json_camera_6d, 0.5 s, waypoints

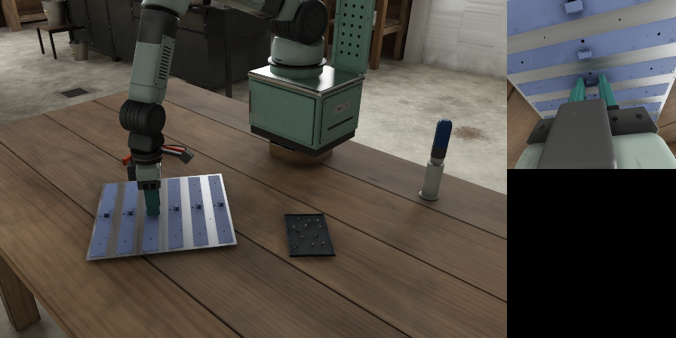R -235 86 1053, 0 88 48, -16 -47 87, 28. Camera 609, 0 -88 -48
{"arm": {"position": [-0.235, 0.086, 1.053], "rotation": [-0.986, 0.074, -0.146, -0.164, -0.470, 0.867], "gripper": 0.028}}

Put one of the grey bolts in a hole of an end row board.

{"arm": {"position": [-0.202, 0.050, 1.023], "rotation": [-0.986, 0.137, -0.091, -0.146, -0.474, 0.868], "gripper": 0.068}}
